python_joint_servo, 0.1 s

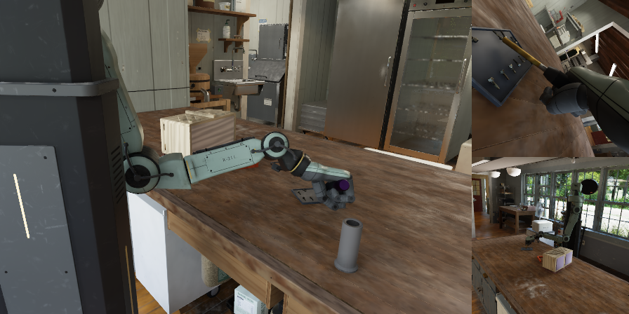R joints 80 10 95 -24 -51 0, 118 -626 15, -36 -33 -87, 19 -94 27, 0, tips 44 76 123, 27 48 79, 7 48 79, -13 44 72. Torso joints 582. Base. Camera -622 -312 425, 95 -3 -32, -3 -100 2
arm.servo_j([1.394, 0.169, 1.652, -0.418, -0.889, -0.007])
arm.gripper.move(0.000)
arm.move_thumb(0.044, 0.076, 0.123)
arm.move_index(0.027, 0.048, 0.079)
arm.move_middle(0.007, 0.048, 0.079)
arm.move_ring(-0.013, 0.044, 0.072)
torso.move(0.582)
base.move(0.000, 0.000, 0.000)

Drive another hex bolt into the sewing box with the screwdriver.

arm.servo_j([1.403, 0.167, 1.664, -0.404, -0.896, -0.021])
arm.move_thumb(0.043, 0.078, 0.121)
arm.move_index(0.029, 0.056, 0.070)
arm.move_middle(0.008, 0.055, 0.070)
arm.move_ring(-0.014, 0.052, 0.066)
